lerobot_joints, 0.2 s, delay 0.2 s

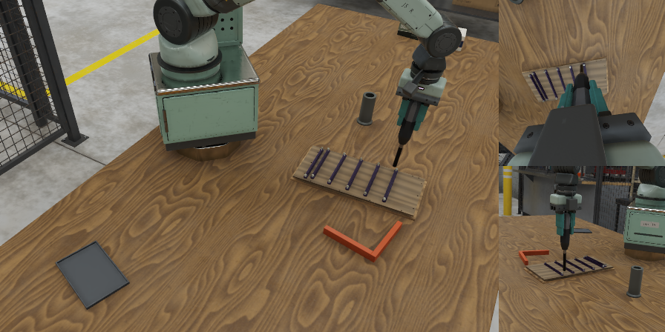R joints -43 53 30 83 -29 54 -59, 270 456 176, -3 -3 -100, 65 75 -4, 30. Camera 1068 -148 809, -74 19 -65, 24 97 1
{"j1.pos": -42.5, "j2.pos": 53.0, "j3.pos": 29.8, "j4.pos": 83.4, "j5.pos": -28.5, "j6.pos": 53.5, "j7.pos": -58.8, "grip.pos": 32}

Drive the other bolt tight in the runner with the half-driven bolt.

{"j1.pos": -42.6, "j2.pos": 53.5, "j3.pos": 29.8, "j4.pos": 82.6, "j5.pos": -28.5, "j6.pos": 53.9, "j7.pos": -59.1, "grip.pos": 0}
